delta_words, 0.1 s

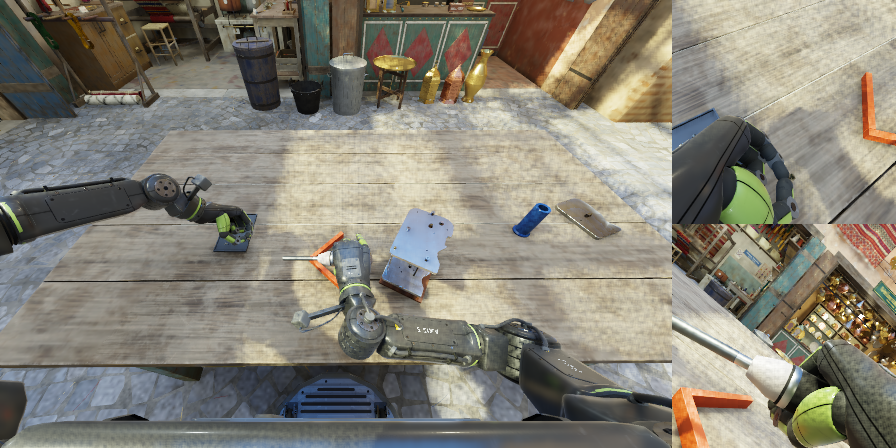R 17 496 318, 0 77 63, -10 -63 77, 0, tips 15 42 122, 21 48 125, 4 45 122, -12 47 122, -27 89 109. L -234 512 368, 46 77 -45, -28 -36 -89, 0, tips 18 -39 106, 19 -52 108, 7 -45 63, -10 -43 56, -22 -42 51. Base. Head 0 50. Camera 588, 0 77 64, 100 0 0

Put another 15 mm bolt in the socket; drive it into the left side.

R up 1 tipaway 0t508523490i497474485m500498499r500500500l500500500 L right 25 up 9 near 15 tipnear 7 ccw 3 tipright 3 open 1t500496498i501505497m500500500r500500500l500500500 B500500500
